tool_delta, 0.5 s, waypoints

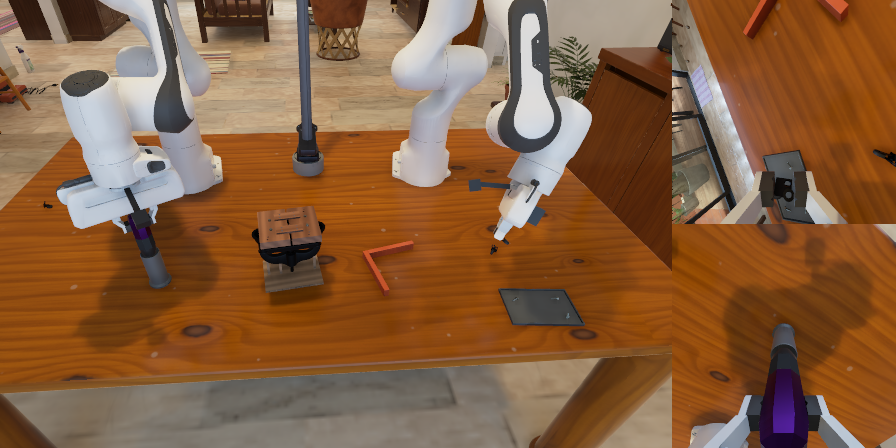R -391 498 617, 0 100 -1, -81 -1 -58, 32. L 355 538 642, -40 86 -33, 33 47 82, 15. Camera 669, 1 63 78, 100 -1 0

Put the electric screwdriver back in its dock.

R500500502500500500520 L534449516514504540496
